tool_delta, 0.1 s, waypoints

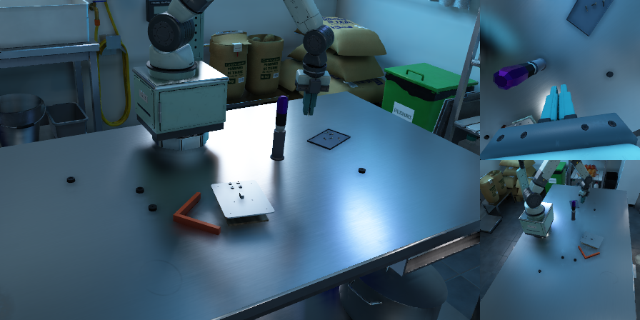R 241 558 1424, -1 100 9, 100 0 6, 6. Camera 749, 3 46 89, 100 -6 0

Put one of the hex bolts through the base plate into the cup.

R463480486505515468494
